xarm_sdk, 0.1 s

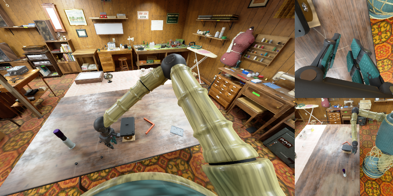R 484 227 894, 0 -1 -100, -90 44 0, 26. Camera 135 -5 1588, 77 -5 -63, -6 -100 0
arm.set_servo_cartesian([483.7, 227.2, 894.4, -179.9, -0.3, -115.9])
arm.set_gripper_position(199)

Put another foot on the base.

arm.set_servo_cartesian([465.6, 267.0, 865.0, -179.8, -0.3, -105.9])
